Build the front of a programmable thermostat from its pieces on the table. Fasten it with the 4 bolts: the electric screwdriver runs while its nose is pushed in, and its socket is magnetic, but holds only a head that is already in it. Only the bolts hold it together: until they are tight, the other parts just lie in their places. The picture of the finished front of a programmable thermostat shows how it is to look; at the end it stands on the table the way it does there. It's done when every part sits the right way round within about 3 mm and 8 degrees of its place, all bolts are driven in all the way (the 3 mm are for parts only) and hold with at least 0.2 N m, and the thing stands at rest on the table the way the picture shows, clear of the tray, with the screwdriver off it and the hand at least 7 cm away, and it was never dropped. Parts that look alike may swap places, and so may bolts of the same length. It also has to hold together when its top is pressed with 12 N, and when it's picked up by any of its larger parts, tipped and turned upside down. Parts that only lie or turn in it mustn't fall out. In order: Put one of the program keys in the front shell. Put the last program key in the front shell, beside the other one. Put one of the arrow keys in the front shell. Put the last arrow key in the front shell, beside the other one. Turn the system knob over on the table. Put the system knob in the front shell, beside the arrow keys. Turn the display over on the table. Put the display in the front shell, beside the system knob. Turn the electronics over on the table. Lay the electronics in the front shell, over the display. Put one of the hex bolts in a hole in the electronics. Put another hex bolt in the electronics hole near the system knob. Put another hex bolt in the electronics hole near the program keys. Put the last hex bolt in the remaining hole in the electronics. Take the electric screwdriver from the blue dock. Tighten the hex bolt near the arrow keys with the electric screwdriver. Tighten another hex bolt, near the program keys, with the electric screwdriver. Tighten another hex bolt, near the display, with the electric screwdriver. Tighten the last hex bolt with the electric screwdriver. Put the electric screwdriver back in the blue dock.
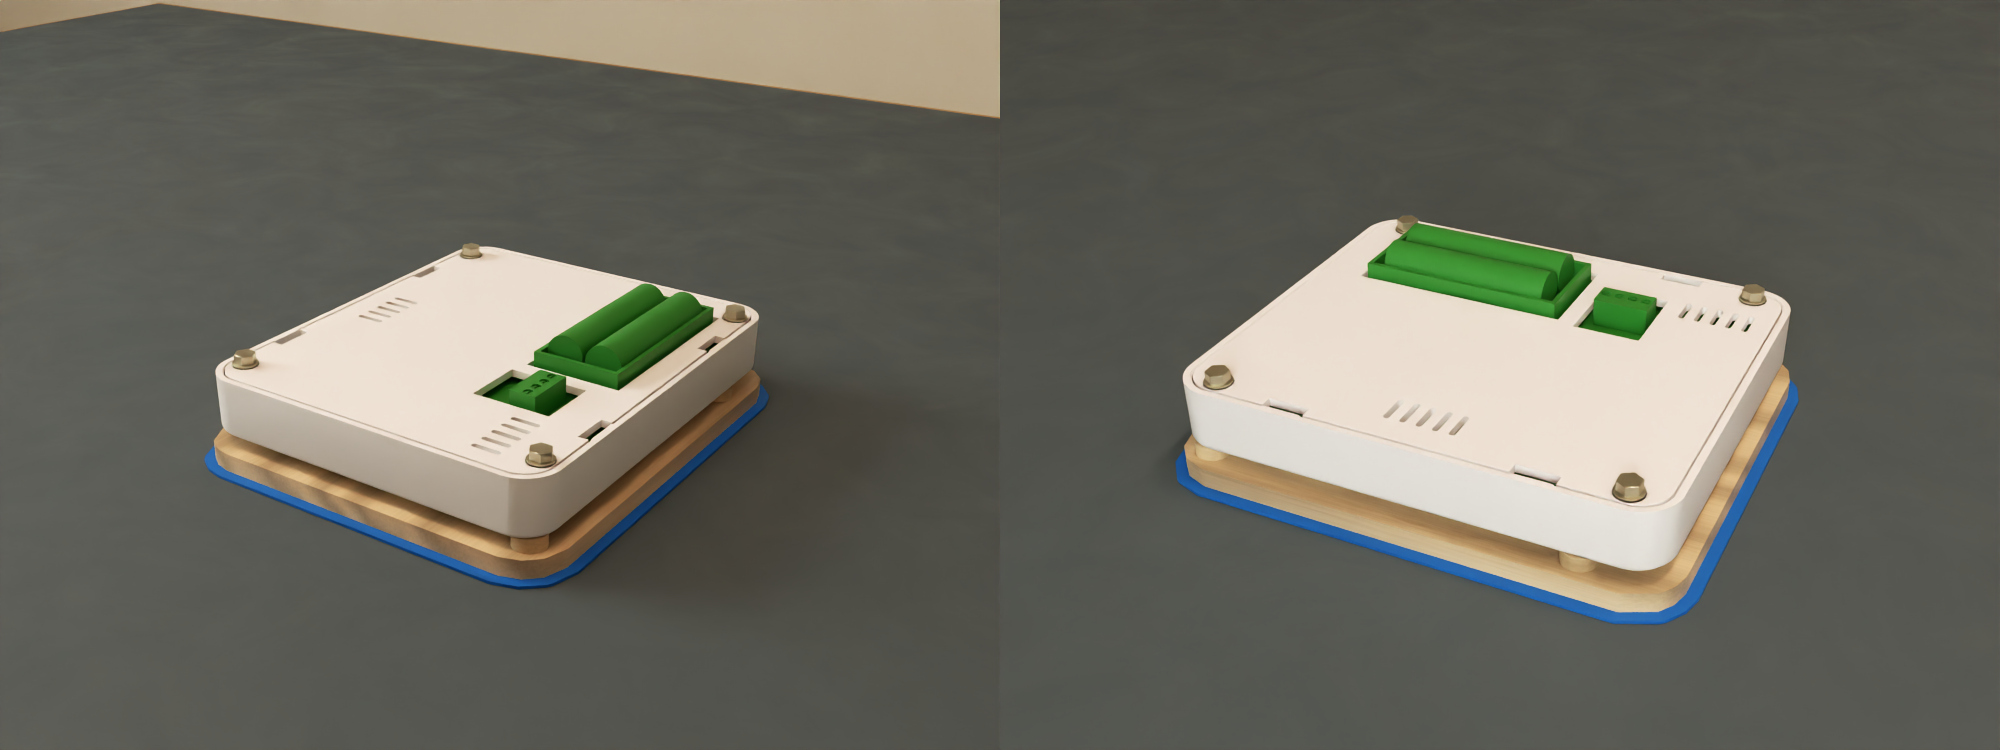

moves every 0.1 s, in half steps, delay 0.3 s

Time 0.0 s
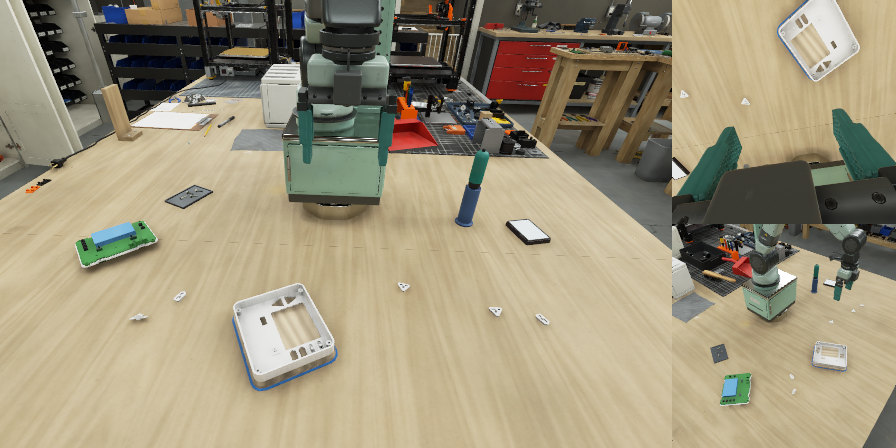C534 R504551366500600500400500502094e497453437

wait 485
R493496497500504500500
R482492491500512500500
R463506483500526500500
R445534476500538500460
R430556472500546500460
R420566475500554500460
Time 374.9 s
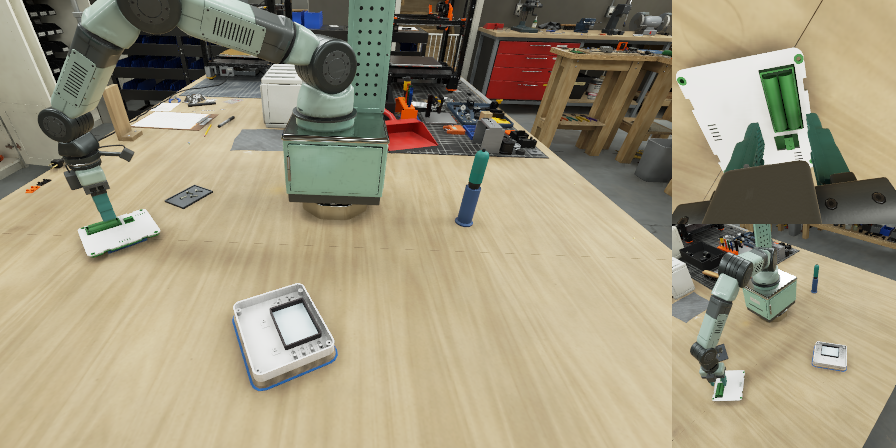C534 R359621431501600500435501576045e417505434

R500500500
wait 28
R500504500
R500514503500500503500
R502522504
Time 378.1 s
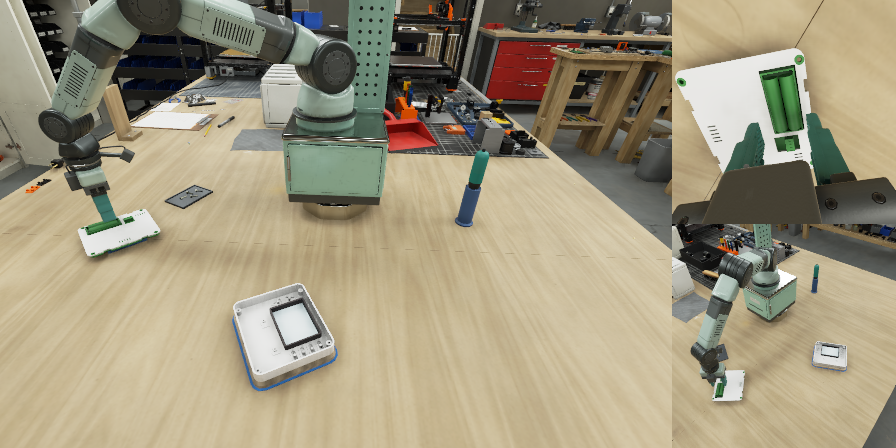C534 R359621431501600500435501576045e417505434

R503524505502500501500
R502524504502500501500
R502518501
R500512500
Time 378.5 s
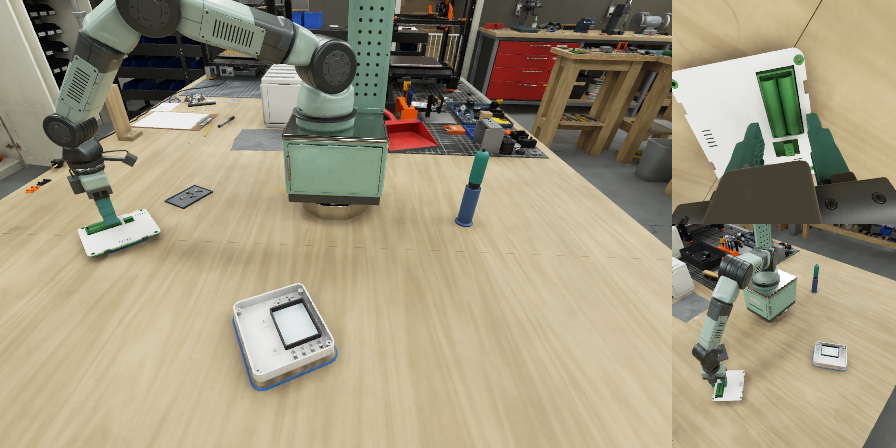C534 R359624432500600500435500576045e417506434

R500506500
hold
R500500500
R500500500500500500460
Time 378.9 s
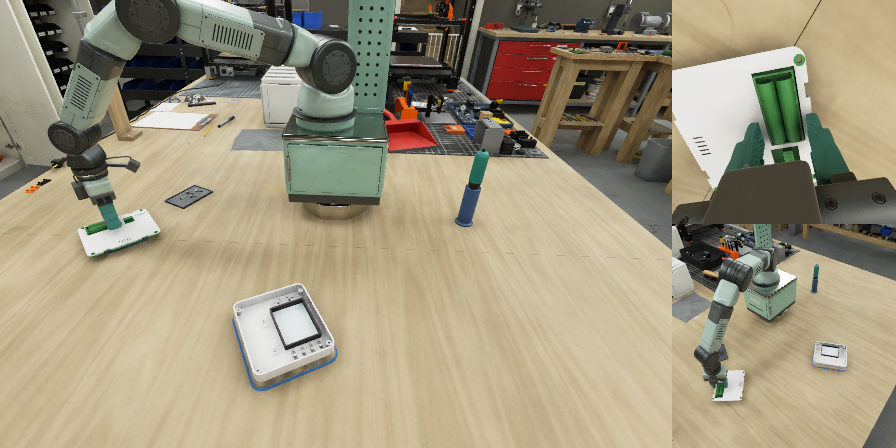C534 R360627432499600501435499576045e416509434

R500500500500500500460
R500500500500500500460
R500500500500500500490
R500500500500500500490
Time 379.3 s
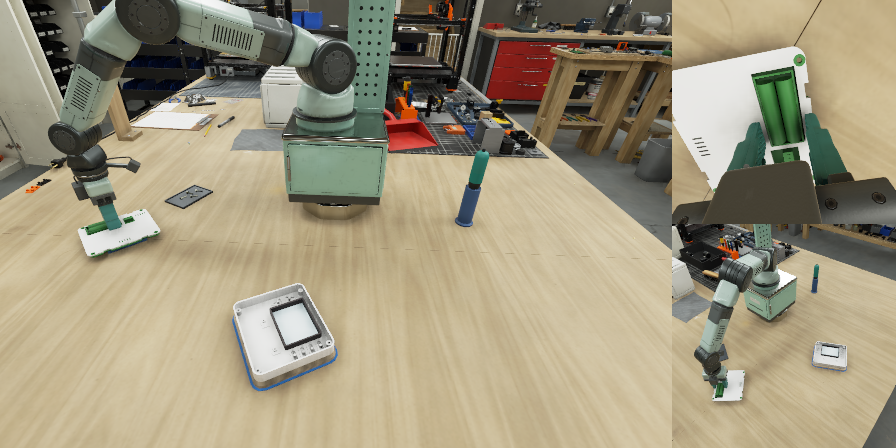C534 R360628432499600501435499576035e416509434

R500490500500500500490
R500474500
R498464499
R500464500
R500474500
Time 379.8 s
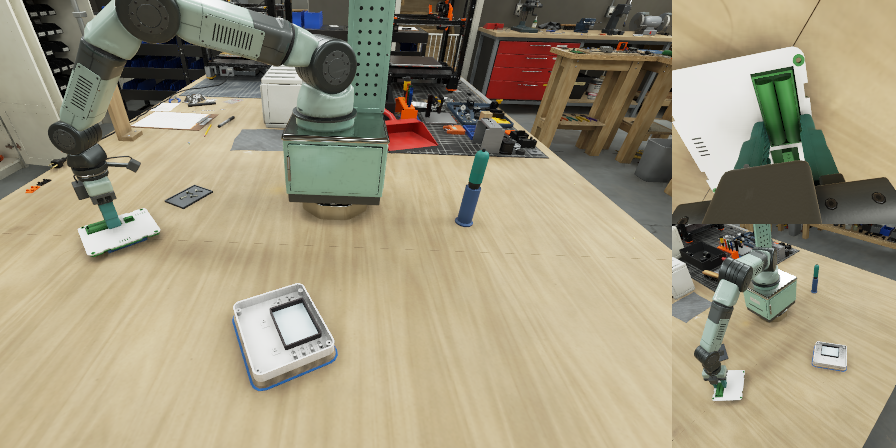C534 R360626432499600501435499576033e416508434

hold
hold
hold
hold
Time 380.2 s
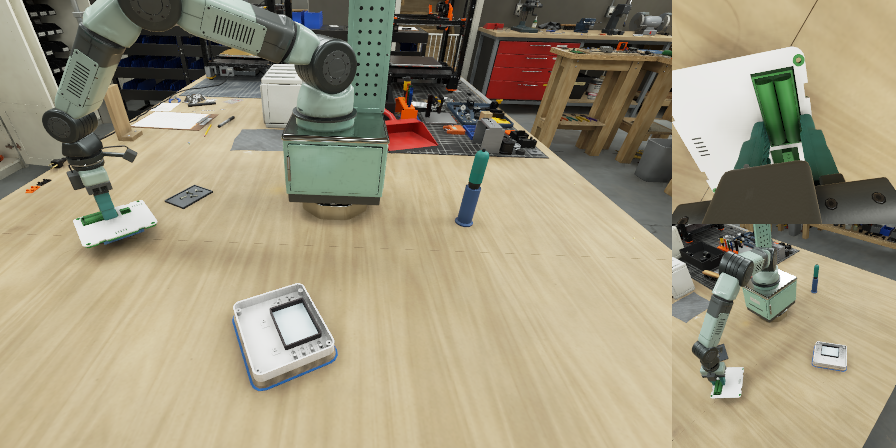C534 R360621432499600501435498576033e418504434

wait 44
R500494500
R501478498
R505460491498498499500
R516456467498490499500
R530464440500482497500
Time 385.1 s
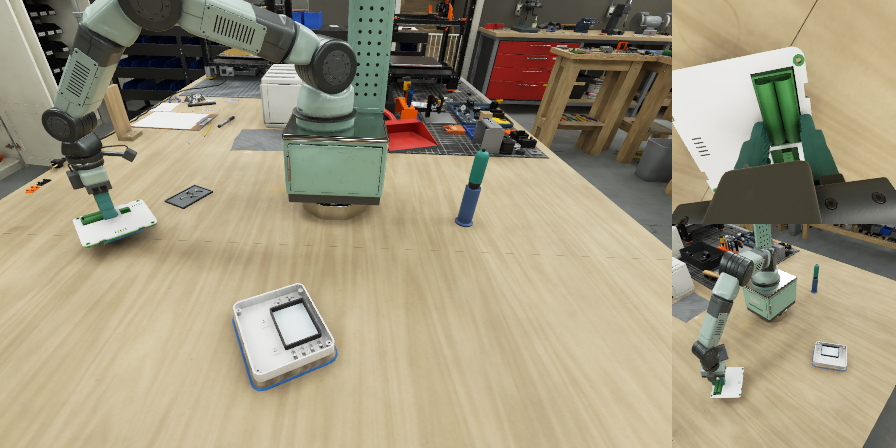C534 R360620432499600501435498576033e418503434

R546480417501476496500e539484452
R554490407501474496500
R559498407500474497500
R562500409500474497500
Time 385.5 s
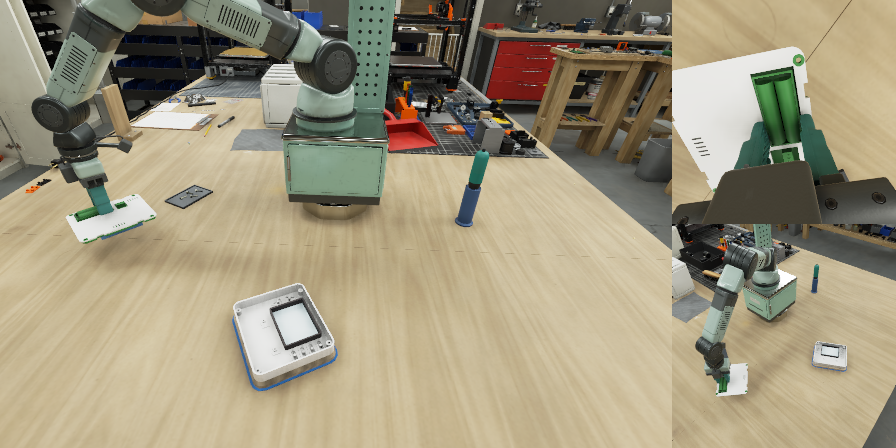C534 R364612424500600501428499570033e422498432

R567500407500472497500
R568500408500470497500
R569500417500472497500
R575498419500472497500
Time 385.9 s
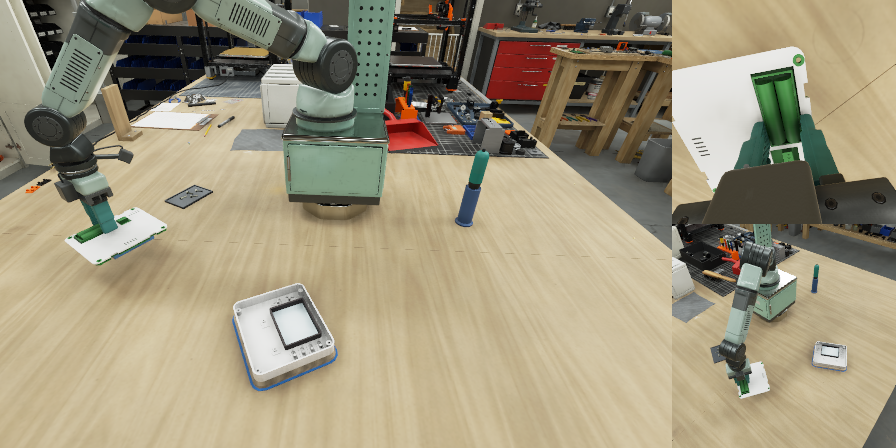C534 R377612404501600501416500555033e431496421

R580496423500472497500
R583496428500472497500
R587498429500470497500
R593498431501470498500
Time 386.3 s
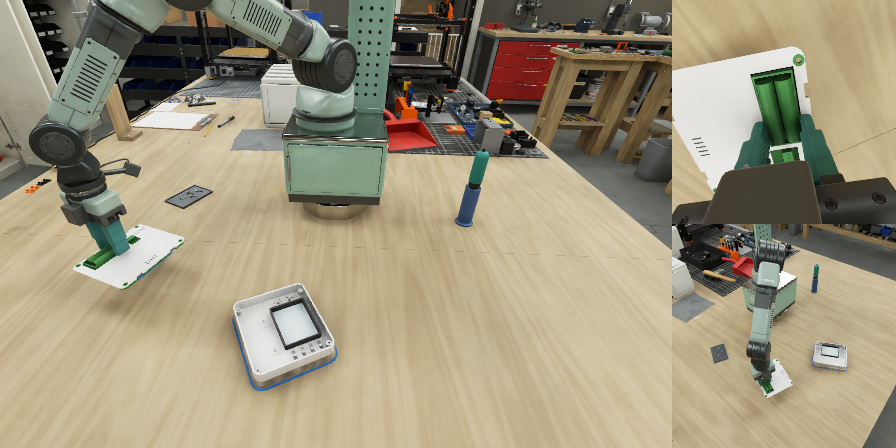C534 R392612386502600502407501536033e440495413

R592498436501472498500
R591498437500472497500
R593498441500470497500
R595496448500470497500
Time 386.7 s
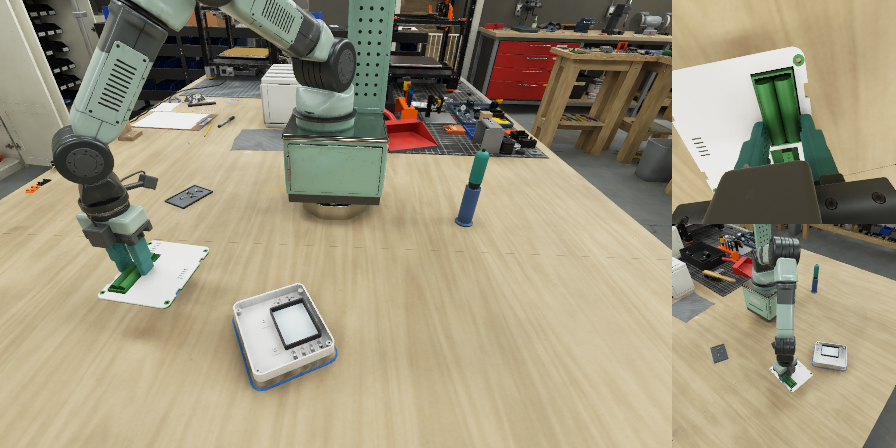C534 R411612372503600503401502515033e450493406

R601494450500470497500
R605494456500470497500
R605496461500470497500
R603498467501470498500e564496484
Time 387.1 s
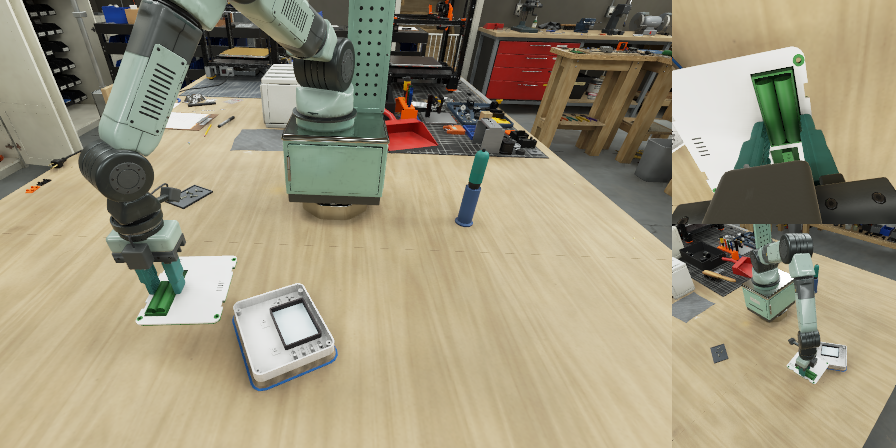C534 R431612360503600504400503493033e461492401

R602498472498472499500
R604502476498472499500
R588514483500476497500
R570530489501480498500
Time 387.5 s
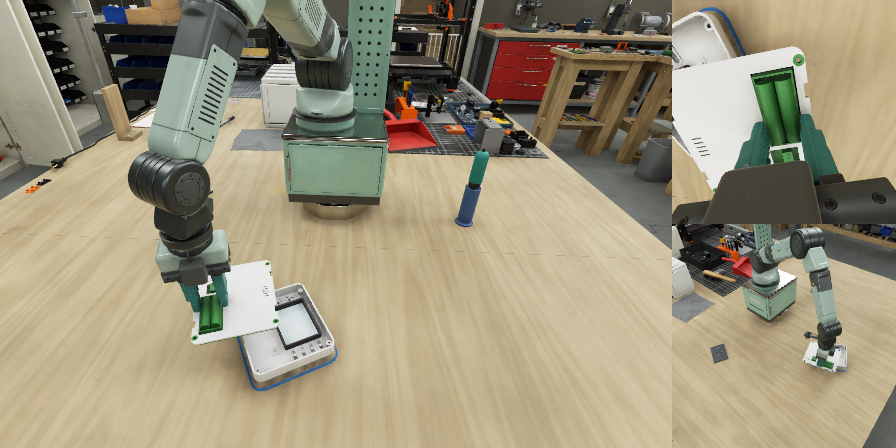C534 R453611352503600504404504471033e473491397

R537540496
R514540498
R502526501
hold
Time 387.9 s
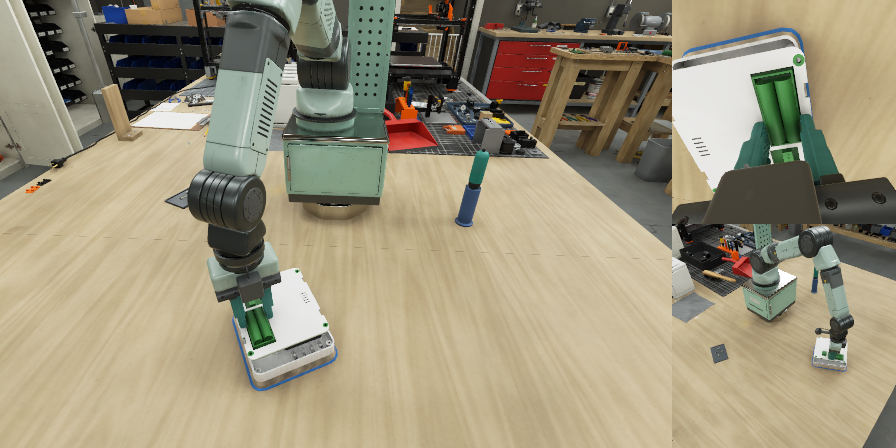C534 R470616348502600504410504456033e483492395

hold
hold
hold
hold
hold
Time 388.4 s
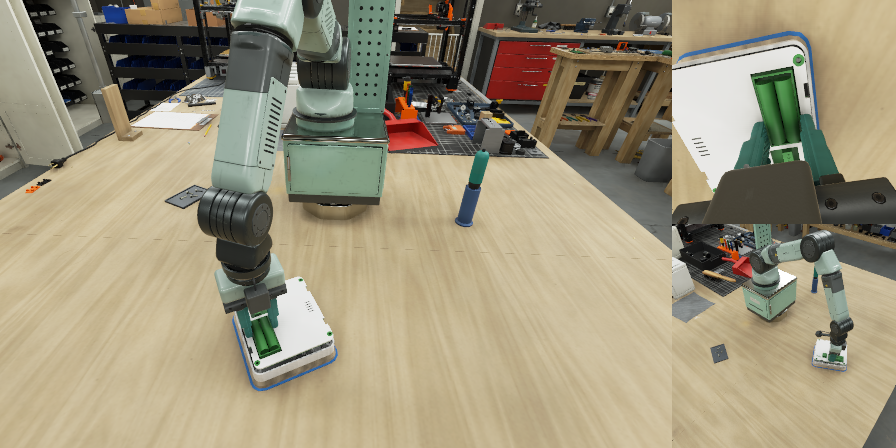C534 R471620348502600504410504456033e483496392

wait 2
R500502500501498498500
R500506500
R499506502
R500504500
R498502499
R500500497
R498500496500500500500
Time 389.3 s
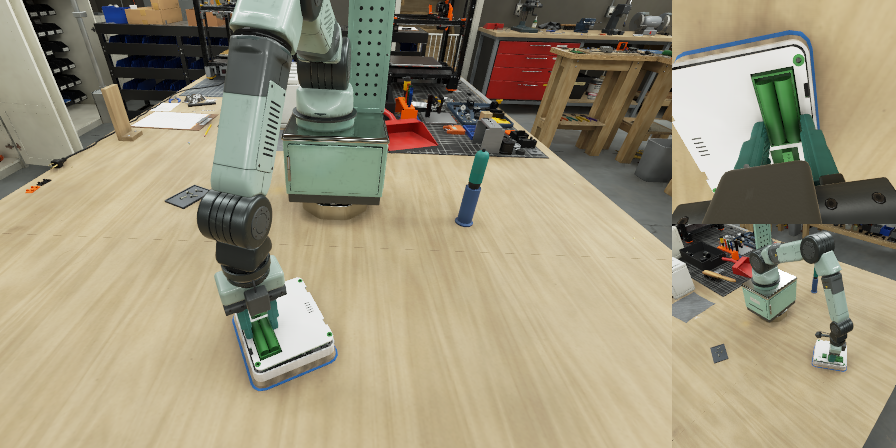C534 R470621349503600505411505455033e483497392

hold
hold
R500500500497500500500
R500500500496500502500
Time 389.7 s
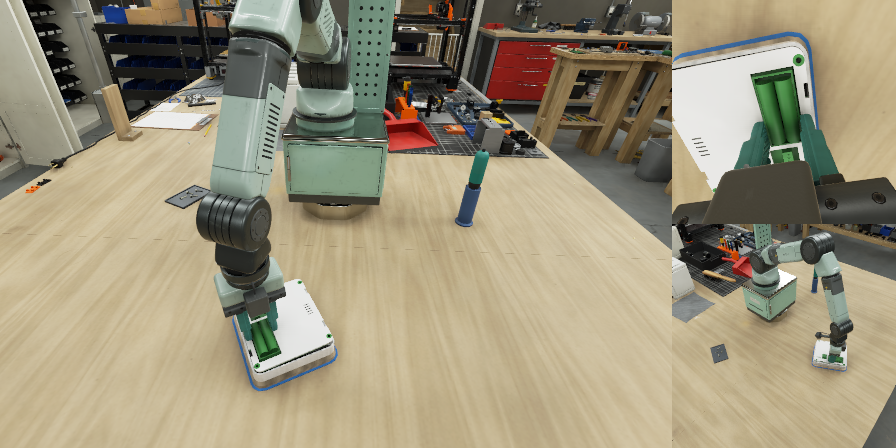C534 R470622348503600505411505455033e483497392

R500498500496500502500
R500498500496500502500
R502500501
hold
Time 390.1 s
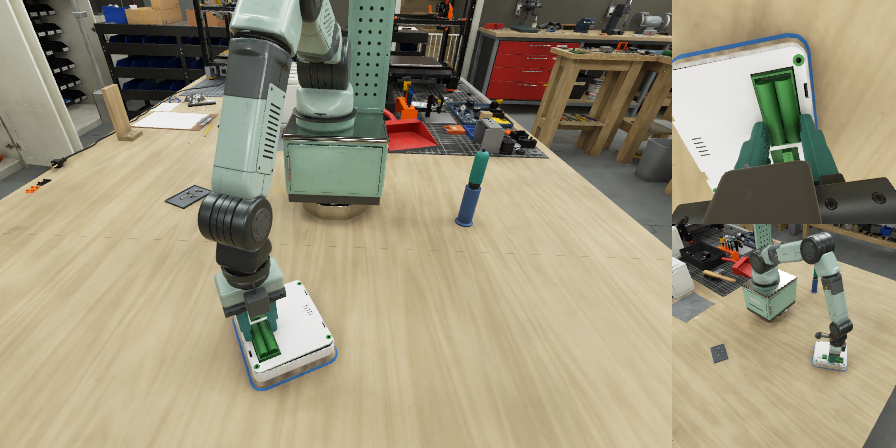C534 R470622348502600503411503455033e483497392

hold
hold
hold
hold
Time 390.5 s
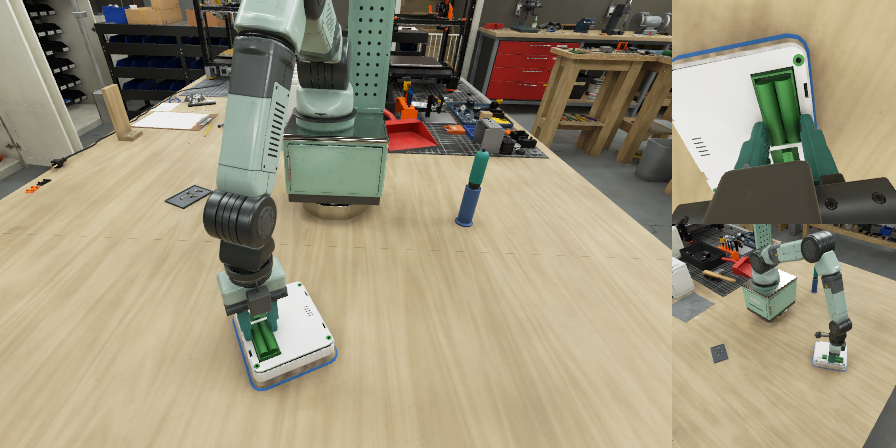C534 R470622348500600501411501455033e484497392

hold
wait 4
R500500497
R501502498
R501504498
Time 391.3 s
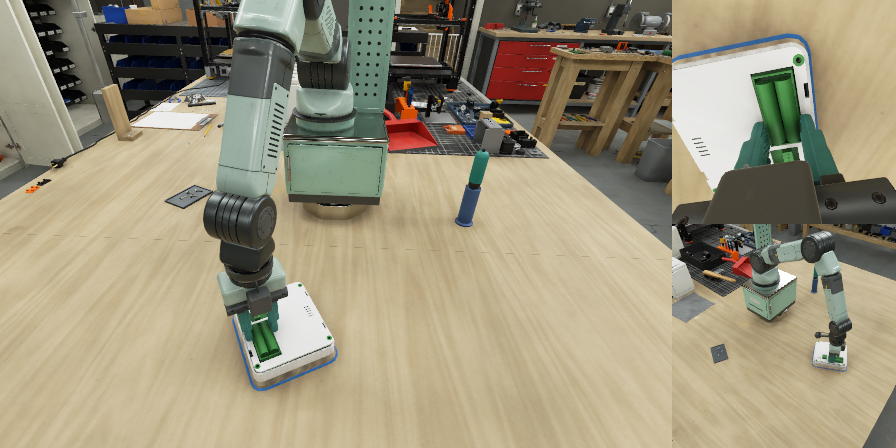C534 R470623348501600501411501455033e484497392

R502504501
hold
R502502504500500500500
hold
